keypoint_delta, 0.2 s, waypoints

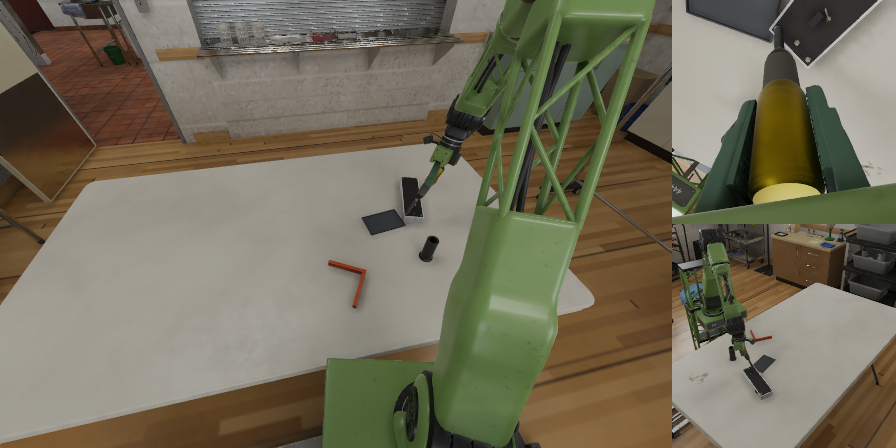R 331 567 702, -21 96 -17, 63 26 73, 34. Base. Head 2 48. Camera 747, 0 74 67, 100 0 0

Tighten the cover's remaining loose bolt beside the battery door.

R501501501499500509497496485
